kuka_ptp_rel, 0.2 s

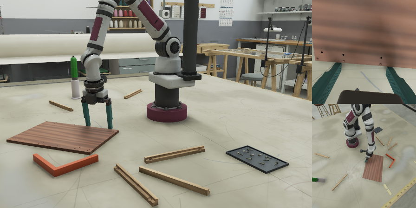R joints -10 37 123 -19 31 -33, 302 32 17, -9 -11 -99, 71 -70 1, 80. Camera 574 1058 379, -43 -87 -26, -90 44 0

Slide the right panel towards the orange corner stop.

PTP_REL {A1 -2.15, A2 0.97, A3 -2.55, A4 2.13, A5 2.46, A6 3.03}
